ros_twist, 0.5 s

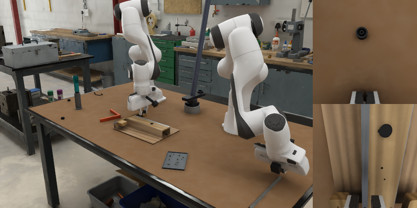R 376 -49 88, -1 2 -100, 100 6 -1, 17. L 346 729 31, -47 -1 -88, -3 100 0, 4. Camera 1456 1134 686, -67 -67 -33, -70 71 -1

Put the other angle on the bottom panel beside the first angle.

right_twist: {linear: {x: 0.000, y: 0.000, z: 0.000}, angular: {x: 0.00, y: 0.00, z: 0.00}}
right_gripper: {position: 0.017}
left_twist: {linear: {x: -0.001, y: 0.000, z: -0.020}, angular: {x: 0.00, y: 0.00, z: 0.02}}
left_gripper: {position: 0.007}
